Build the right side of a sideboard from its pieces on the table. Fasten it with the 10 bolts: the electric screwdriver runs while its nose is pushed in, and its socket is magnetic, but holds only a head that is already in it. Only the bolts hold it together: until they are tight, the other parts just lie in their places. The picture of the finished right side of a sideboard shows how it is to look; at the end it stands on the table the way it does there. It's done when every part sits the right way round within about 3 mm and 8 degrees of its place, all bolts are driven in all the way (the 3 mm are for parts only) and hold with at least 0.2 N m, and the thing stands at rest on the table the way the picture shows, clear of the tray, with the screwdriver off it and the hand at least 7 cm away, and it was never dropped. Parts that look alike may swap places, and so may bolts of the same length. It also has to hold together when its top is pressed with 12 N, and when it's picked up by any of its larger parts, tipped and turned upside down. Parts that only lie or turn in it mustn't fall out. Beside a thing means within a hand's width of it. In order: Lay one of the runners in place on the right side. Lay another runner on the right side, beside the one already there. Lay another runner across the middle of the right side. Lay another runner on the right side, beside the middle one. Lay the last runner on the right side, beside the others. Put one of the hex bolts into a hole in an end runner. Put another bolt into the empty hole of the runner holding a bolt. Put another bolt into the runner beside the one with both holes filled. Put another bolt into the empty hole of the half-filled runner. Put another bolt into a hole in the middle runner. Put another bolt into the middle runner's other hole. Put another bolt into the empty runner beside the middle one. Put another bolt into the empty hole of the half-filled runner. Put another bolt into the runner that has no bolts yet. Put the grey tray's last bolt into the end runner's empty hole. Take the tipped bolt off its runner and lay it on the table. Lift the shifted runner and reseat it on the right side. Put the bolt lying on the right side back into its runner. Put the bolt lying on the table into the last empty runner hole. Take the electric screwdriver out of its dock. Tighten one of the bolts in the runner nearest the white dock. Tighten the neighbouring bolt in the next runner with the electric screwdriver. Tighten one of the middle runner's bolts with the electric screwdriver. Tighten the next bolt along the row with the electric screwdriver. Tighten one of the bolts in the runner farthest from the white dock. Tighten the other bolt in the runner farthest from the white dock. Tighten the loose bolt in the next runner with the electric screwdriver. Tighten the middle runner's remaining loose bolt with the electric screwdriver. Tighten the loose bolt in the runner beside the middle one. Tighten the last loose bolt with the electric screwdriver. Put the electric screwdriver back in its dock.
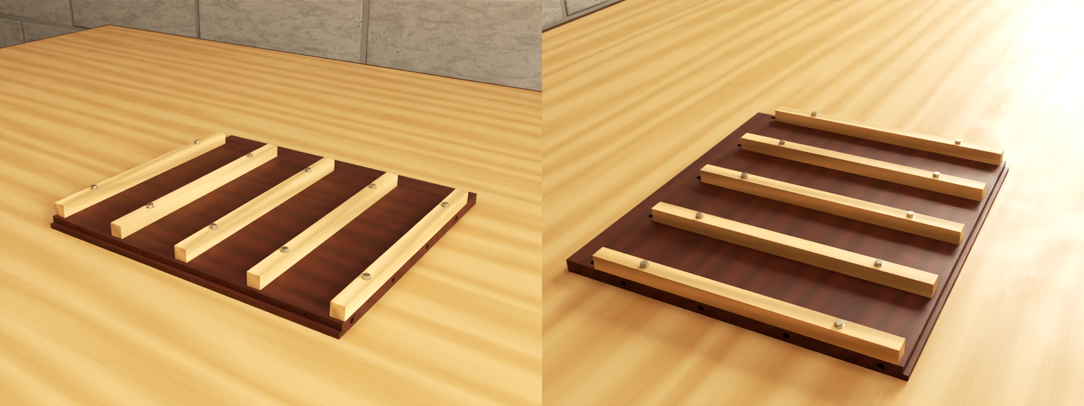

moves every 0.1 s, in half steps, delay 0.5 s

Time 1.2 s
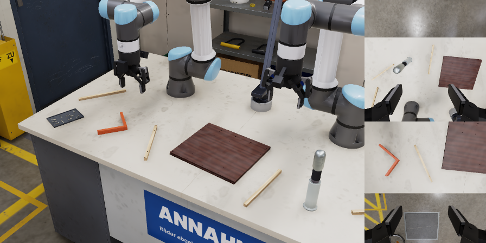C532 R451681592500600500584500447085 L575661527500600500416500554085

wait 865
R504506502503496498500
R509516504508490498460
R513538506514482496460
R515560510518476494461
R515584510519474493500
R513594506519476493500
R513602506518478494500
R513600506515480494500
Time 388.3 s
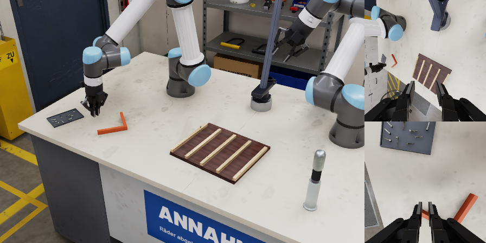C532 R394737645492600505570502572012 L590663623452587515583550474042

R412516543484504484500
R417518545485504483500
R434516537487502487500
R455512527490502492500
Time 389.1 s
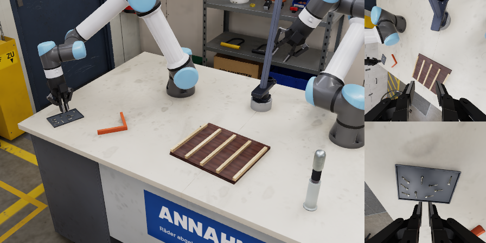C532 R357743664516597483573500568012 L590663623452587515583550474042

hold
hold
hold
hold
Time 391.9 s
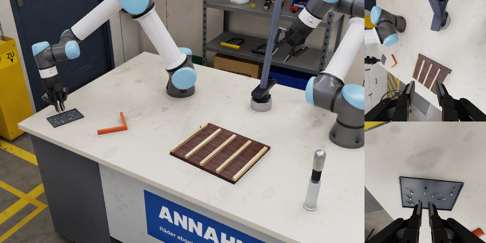C532 R354744666518597481574500568012 L590663623452587515583550474042

hold
hold
hold
hold
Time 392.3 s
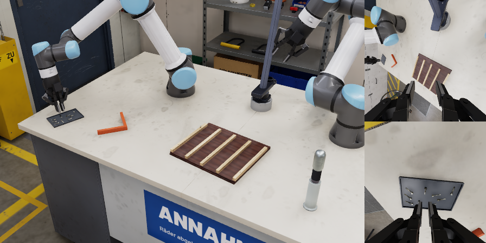C532 R354744666518597481574500568012 L590663623452587515583550474042

hold
hold
hold
hold
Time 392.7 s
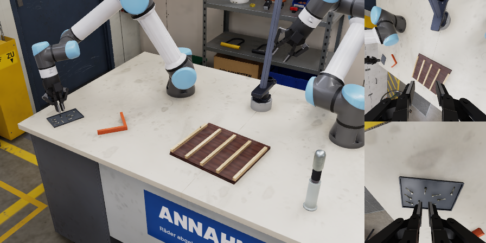C532 R354744666518597481574500568012 L590663623452587515583550474042

hold
hold
hold
hold
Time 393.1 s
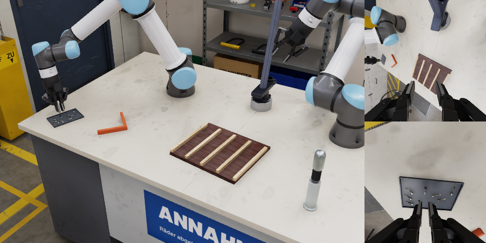C532 R354744666518597481574500568012 L590663623452587515583550474042

hold
hold
hold
R498502501495502496500
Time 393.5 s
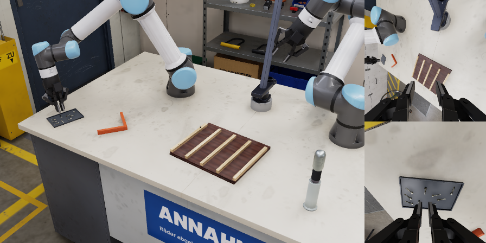C532 R354744666518597481574500568012 L590663623452587515583550474042

R496508505490504492500
R493514509486508488500
R492518510479510484500
R491520512477512481500
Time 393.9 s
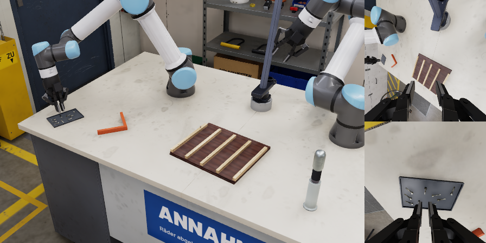C532 R354744666518597481574500568012 L590663623452587515583550474042

R493520511478510483500
R495516508484508489500
R496516505490506492500
R498514504495502496500
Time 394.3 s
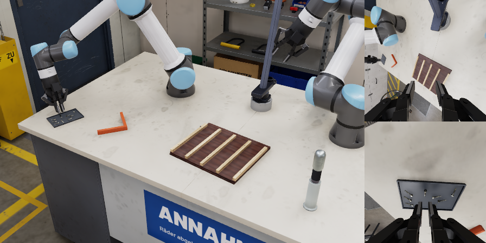C532 R353746667524592470577500564012 L590663623452587515583550474042

R498512501
R500508500
hold
hold
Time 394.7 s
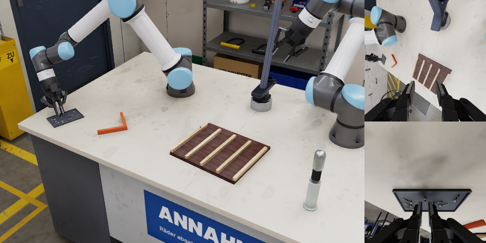C532 R352750669531585458581500559012 L590663623452587515583550474042

R500504500500500500494
R500504500500500500494
R502504499500500500490
R500500500
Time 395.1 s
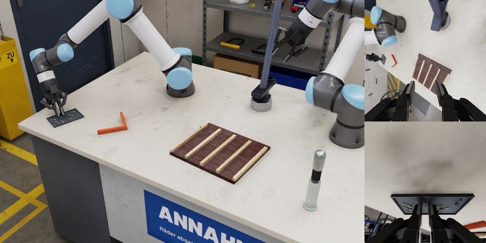C532 R351752669531585457581500559012 L590663623452587515583550474042

hold
R502504499
hold
hold
